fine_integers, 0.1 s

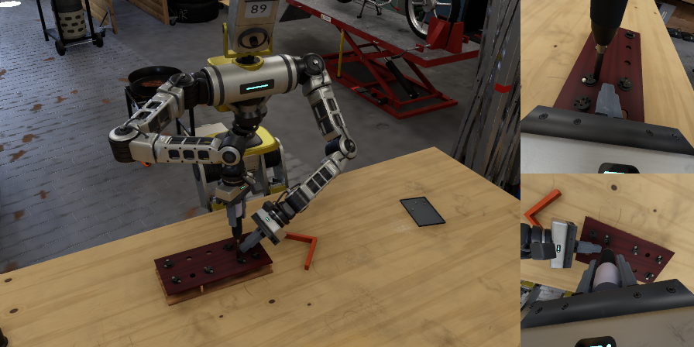R 443 -211 954, 5 2 -100, 55 -84 1, 34. L 420 -184 818, 4 -85 -53, -100 -4 -1, 0. Base. Camera 1428 -606 1794, -76 36 -55, 42 91 0
44314,-21141,95363,-30017,-8928,-849,3399,41973,-18397,81751,16391,-15861,9226,0,0,0,0

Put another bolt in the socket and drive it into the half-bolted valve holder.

43826,-21381,96461,-30223,-8136,-1284,0,41385,-17872,79314,16806,-16216,8681,34,23,0,0
